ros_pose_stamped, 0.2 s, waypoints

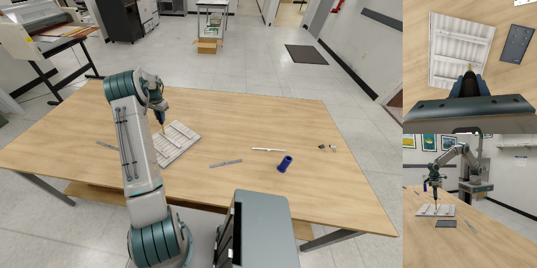R 293 -584 166, 0 1 -100, 96 -26 0, 30. Base. Head -80 47. Camera -62 70 786, 12 -67 -73, -98 -17 0
pose: {position: {x: 0.2931, y: -0.5841, z: 0.1662}, orientation: {x: -0.795, y: -0.607, z: -0.005, w: 0.005}}
gripper: {position: 0.0295}
base: {forward: 0.0000, left: 0.0000, turn_left: 0.000}
head: {pan: -1.395, tilt: 0.816}

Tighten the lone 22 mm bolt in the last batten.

pose: {position: {x: 0.2900, y: -0.5726, z: 0.1810}, orientation: {x: -0.795, y: -0.607, z: -0.005, w: 0.004}}
gripper: {position: 0.0194}
base: {forward: 0.0001, left: 0.0000, turn_left: 0.000}
